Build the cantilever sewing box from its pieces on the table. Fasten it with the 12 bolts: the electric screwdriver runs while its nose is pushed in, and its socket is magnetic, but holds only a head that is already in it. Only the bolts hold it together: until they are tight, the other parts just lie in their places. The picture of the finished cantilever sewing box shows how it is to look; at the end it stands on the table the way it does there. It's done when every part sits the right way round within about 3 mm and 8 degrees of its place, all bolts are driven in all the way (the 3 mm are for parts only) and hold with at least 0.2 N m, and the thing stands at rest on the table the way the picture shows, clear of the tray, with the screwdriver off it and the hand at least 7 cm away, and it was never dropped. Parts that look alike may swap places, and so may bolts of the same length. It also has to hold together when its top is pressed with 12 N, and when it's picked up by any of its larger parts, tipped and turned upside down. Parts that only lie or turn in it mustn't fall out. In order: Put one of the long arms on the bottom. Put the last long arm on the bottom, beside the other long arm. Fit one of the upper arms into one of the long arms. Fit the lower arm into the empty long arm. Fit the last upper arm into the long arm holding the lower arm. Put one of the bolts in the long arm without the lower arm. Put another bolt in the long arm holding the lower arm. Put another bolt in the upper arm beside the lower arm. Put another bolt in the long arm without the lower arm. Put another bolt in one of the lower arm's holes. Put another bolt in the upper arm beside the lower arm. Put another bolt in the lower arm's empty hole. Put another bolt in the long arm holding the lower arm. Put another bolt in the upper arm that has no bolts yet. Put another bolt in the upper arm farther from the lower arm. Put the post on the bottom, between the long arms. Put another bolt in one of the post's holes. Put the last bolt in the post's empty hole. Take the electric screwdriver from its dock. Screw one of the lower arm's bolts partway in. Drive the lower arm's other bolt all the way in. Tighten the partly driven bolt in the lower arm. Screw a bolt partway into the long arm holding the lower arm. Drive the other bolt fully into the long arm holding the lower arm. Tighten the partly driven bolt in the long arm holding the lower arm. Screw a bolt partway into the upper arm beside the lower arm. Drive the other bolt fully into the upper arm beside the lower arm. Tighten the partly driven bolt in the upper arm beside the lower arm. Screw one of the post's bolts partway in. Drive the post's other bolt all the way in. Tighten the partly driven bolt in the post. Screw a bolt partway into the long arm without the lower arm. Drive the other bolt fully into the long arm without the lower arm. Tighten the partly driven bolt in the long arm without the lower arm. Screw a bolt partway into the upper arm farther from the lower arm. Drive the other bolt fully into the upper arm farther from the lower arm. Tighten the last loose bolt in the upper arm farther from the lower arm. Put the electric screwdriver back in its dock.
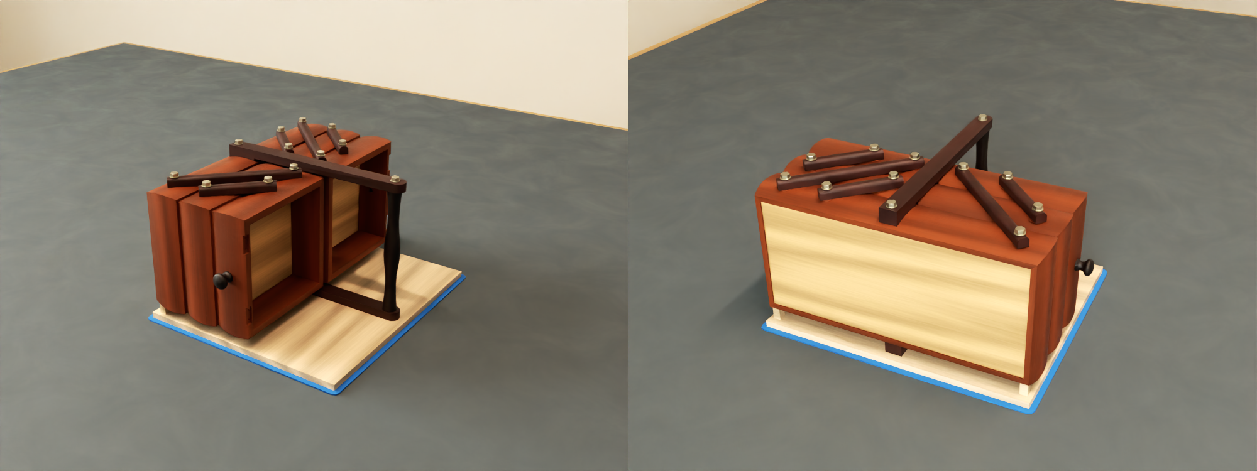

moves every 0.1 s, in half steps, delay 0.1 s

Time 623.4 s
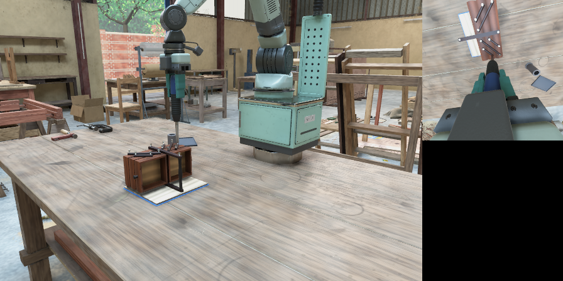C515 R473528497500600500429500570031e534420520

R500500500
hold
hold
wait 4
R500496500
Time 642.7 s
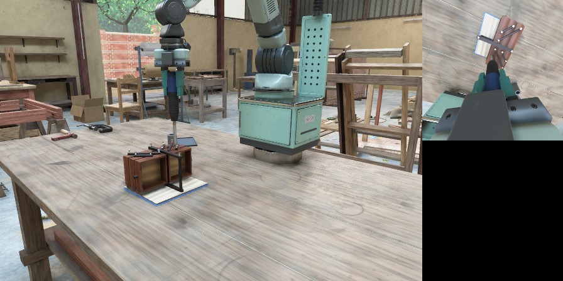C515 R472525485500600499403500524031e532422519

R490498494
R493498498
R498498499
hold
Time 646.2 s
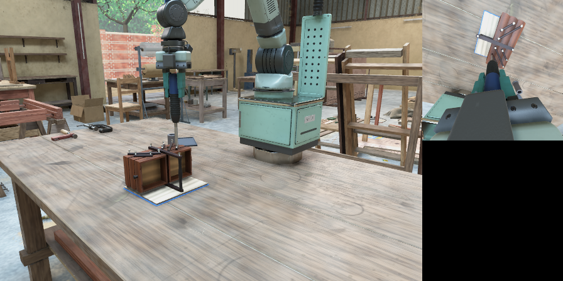C515 R473527487500600499403500525031e532421520

hold
R500498500
hold
hold
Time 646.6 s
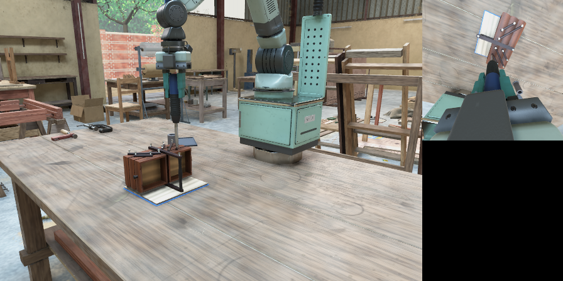C515 R473527487500600499403500525031e532422520

hold
hold
hold
hold
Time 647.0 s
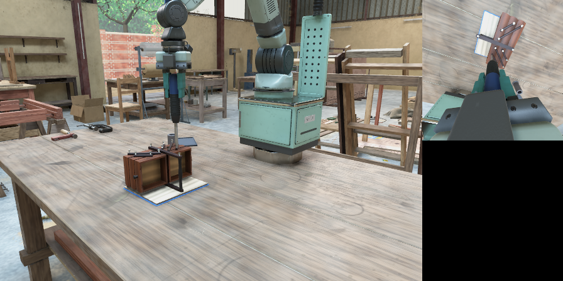C515 R473527487500600499403500525031e532421520

hold
hold
hold
hold
R500500500
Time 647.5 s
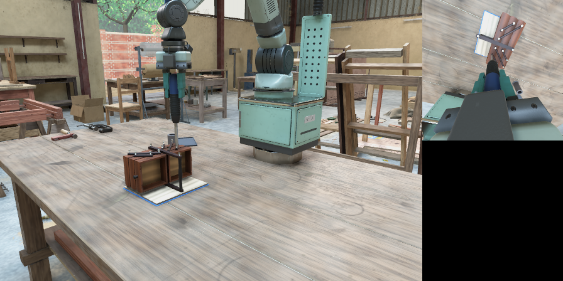C515 R473527487500600499403500525031e532421520

hold
R498500500
R498500500
hold
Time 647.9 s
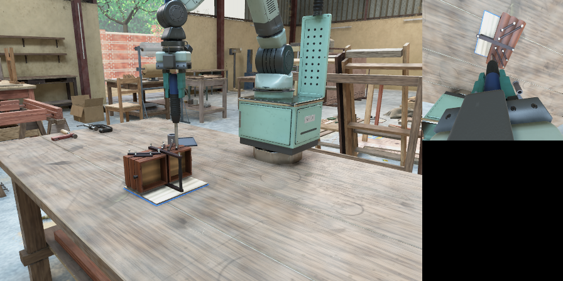C515 R473527486500600499403500525031e532422520

hold
hold
hold
hold
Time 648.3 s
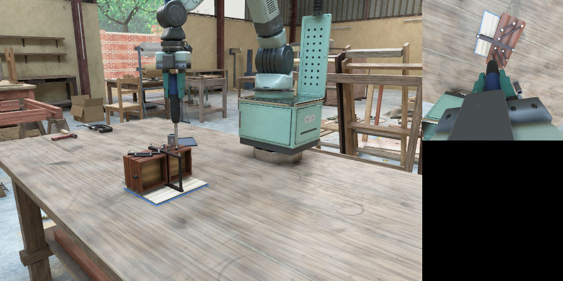C515 R473527486500600499403500525031e531422520

hold
R500498500500508500500
R500496500500516500500
R500496500500526500500
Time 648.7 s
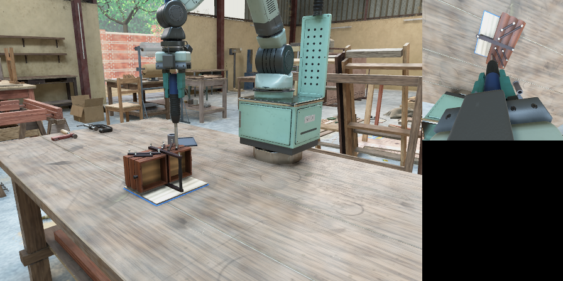C515 R473527487500600499404500527031e532422520

R500496500500534500500
R500498500500538500500
R500498500500536500500
R500500500500522500500
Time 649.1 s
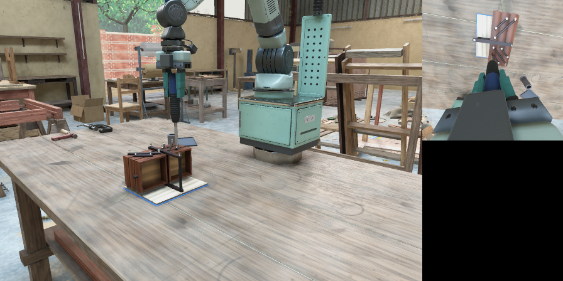C515 R473526487500600499412501548031e532422519

hold
R500502500
R499500502
hold
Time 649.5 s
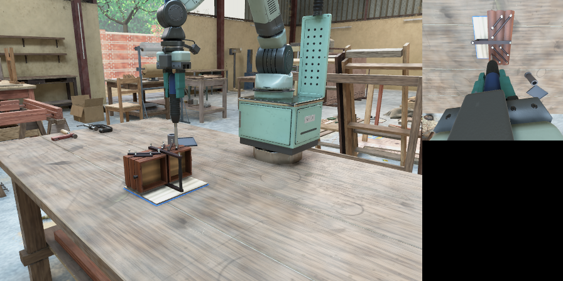C515 R473527487500600499417501556031e533422518

R496500499
R497502497
R501502494
R503502497500500502500
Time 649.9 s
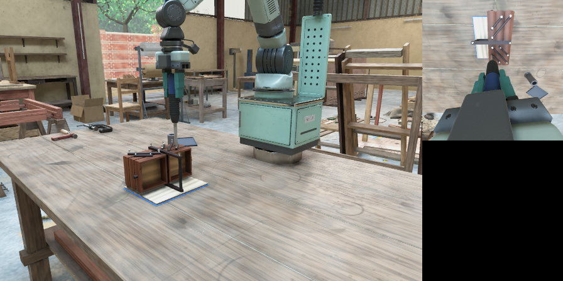C515 R472527487501600499417501556031e532422518

R504502499
R503502503
R501500504
R497500503
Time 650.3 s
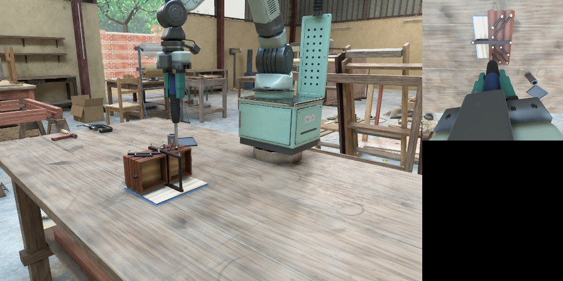C515 R473527486500600499417500556031e533422518

hold
hold
R500502500
hold
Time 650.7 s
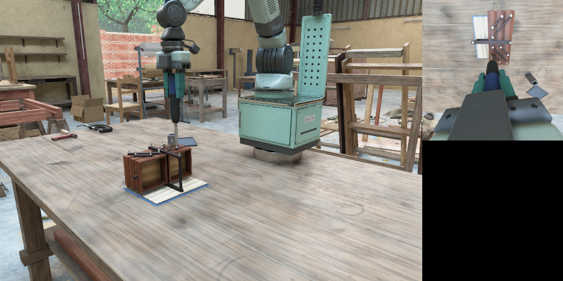C515 R473527487501600499417501556031e533422518

hold
hold
hold
hold
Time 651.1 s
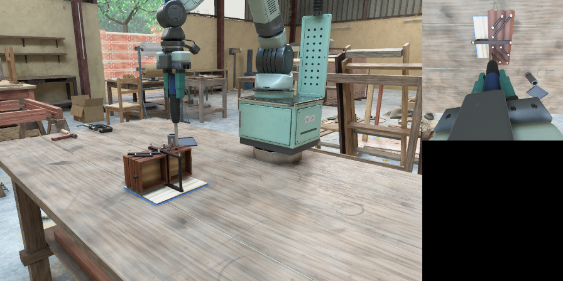C515 R473527487501600499417501556031e533422518

hold
hold
R500500500500504502500
R500498500502512501500
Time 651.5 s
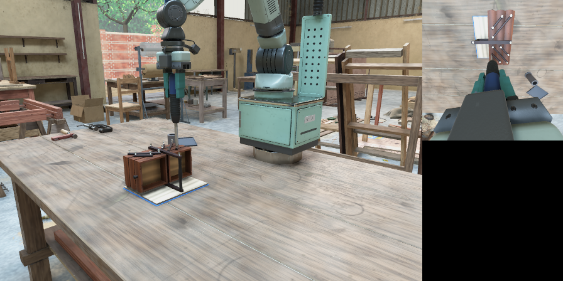C515 R473527487501600499417501557031e533422518

R500496500502520501500
R500496500500530500500
R500496500500536500500
R500498500500538500500
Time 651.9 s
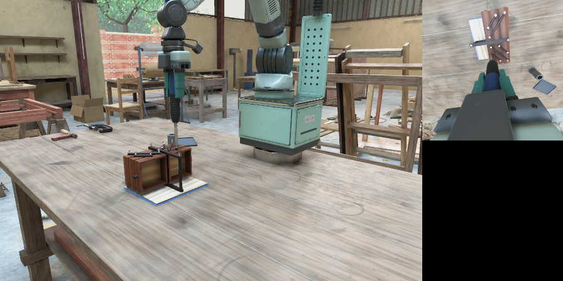C515 R473526487500600499429500570031e533422517

R500500500500530500500
R500500500500516500500
R500500500
R500502498
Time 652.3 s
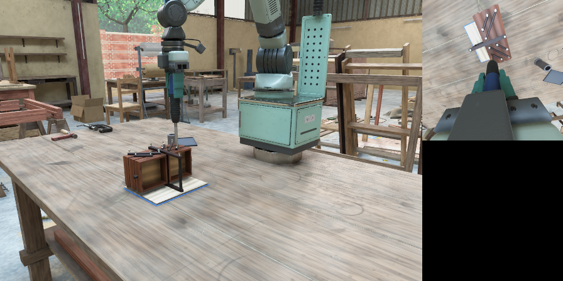C515 R473527487500600500442500581031e534422516

R502502500
R502502501
R501502504
R497502505
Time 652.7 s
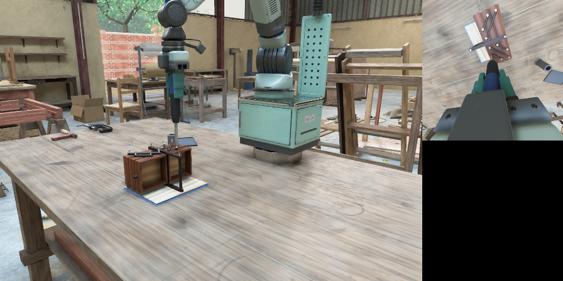C515 R473527486500600499442501581031e534422516

R497502503
R496502499
R497502497
R501502498
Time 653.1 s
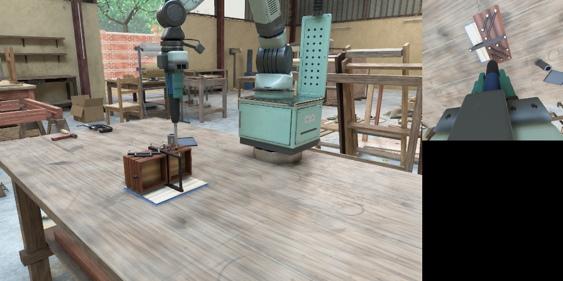C515 R473527487500600499442501581031e534422516

hold
hold
R502502501
hold
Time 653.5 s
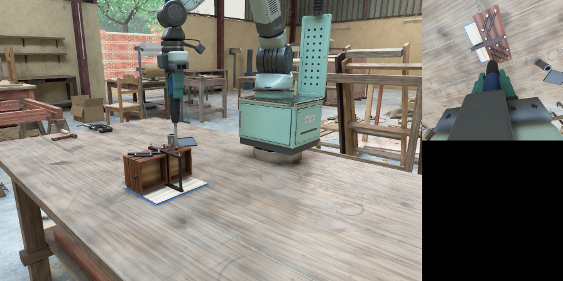C515 R473527486500600500442500581031e534422516

R500502500
hold
hold
hold
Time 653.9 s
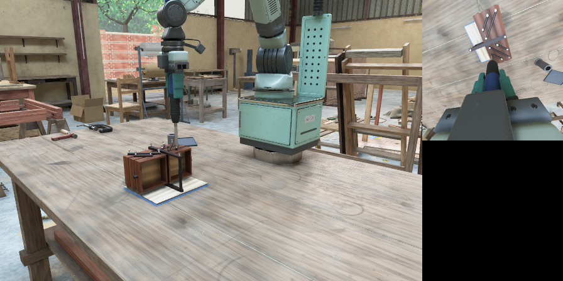C515 R473527486500600499442501581031e534422516

hold
hold
hold
hold
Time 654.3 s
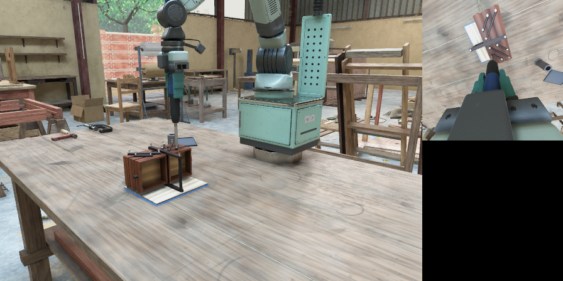C515 R473527486500600499442501581031e534422516

R500498500500496500500
R500492500500490500500
R500488500500484500500
R498490499500480500500
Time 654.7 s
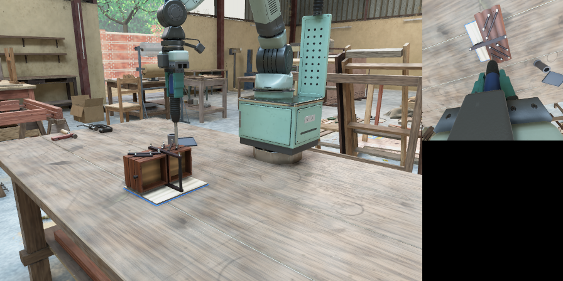C515 R473526487500600500438500579031e534422516

R494494499500480500500
R486496503500486500500
R485496506500492500500
R486498503
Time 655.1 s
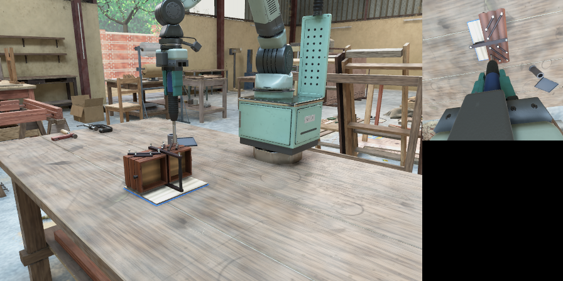C515 R471525487500600500429501571031e533422517

R490498502
hold
hold
hold
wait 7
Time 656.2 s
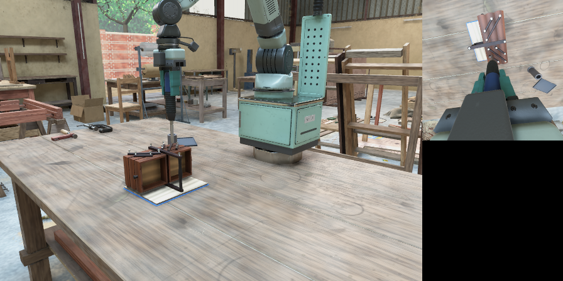C515 R470525487500600500429501570031e532423517

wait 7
R504498499
R508500498
R508500498
R508500498
R508500498
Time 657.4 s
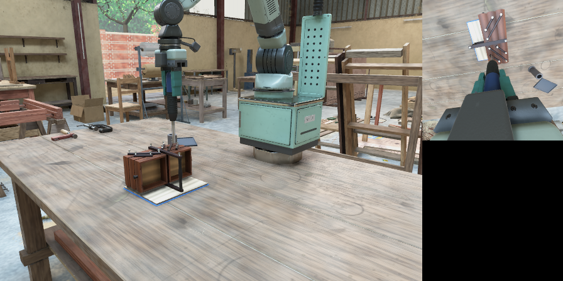C515 R471525487500600500429500570031e532422517

R508500498
R508500498
R508500498
R506500499
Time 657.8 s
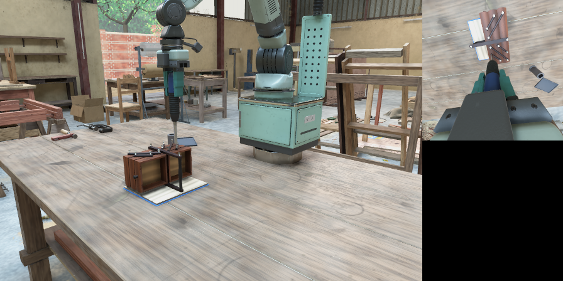C515 R473526487500600500429500570031e533422517

R502500500
R500500500
R500502500
hold
R500502500
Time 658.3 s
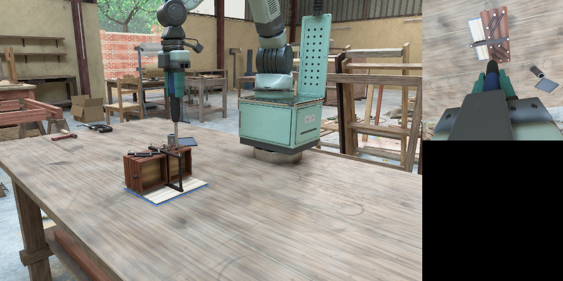C515 R473526486500600500429501570031e533422517

hold
R500502500
hold
R500498500
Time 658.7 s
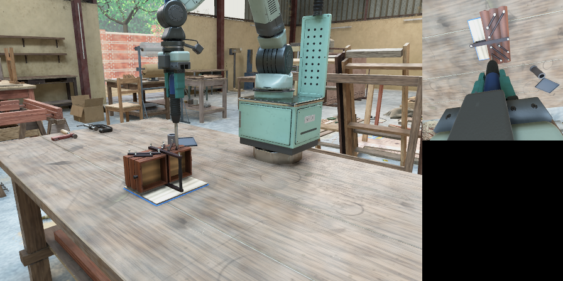C515 R473527486500600500429501570031e533422517

hold
hold
hold
hold
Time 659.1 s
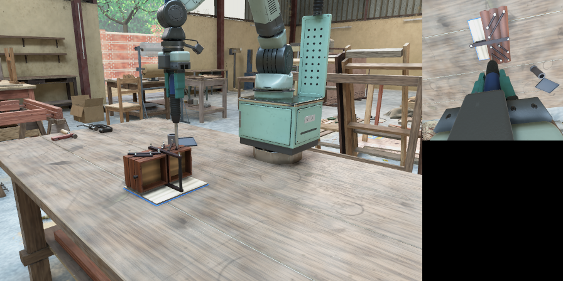C515 R473527486500600500429501570031e533422517

hold
hold
hold
hold
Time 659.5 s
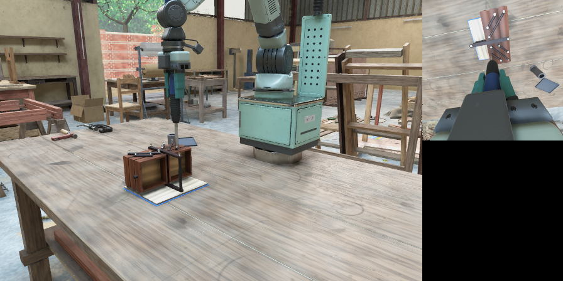C515 R473527486500600500429501570031e533422517

hold
hold
hold
hold
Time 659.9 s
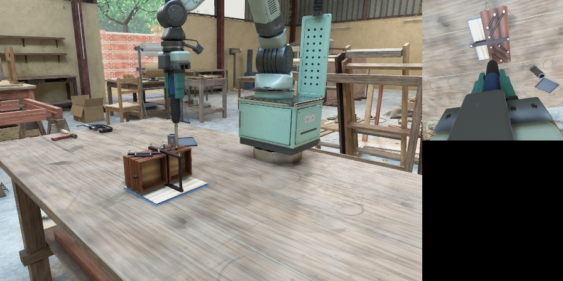C515 R473527486500600500429501570031e533422517

R500500500
hold
hold
hold
hold
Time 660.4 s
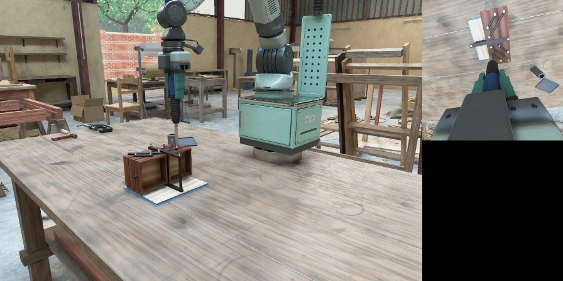C515 R473527486500600500429501570031e533422517

hold
hold
hold
hold
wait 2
